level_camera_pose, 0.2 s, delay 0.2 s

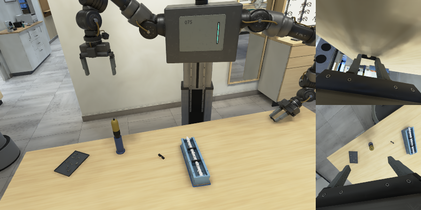R -266 303 823, 0 100 0, 99 0 -13, 110. L 648 724 1007, -78 61 -12, 15 0 -99, 39. Base. Camera 744, -3 51 86, 100 7 0
R433576456500600500599500487110 L662681502422561488515500401039 B500500500

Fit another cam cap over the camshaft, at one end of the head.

L662681502422561488515500401029
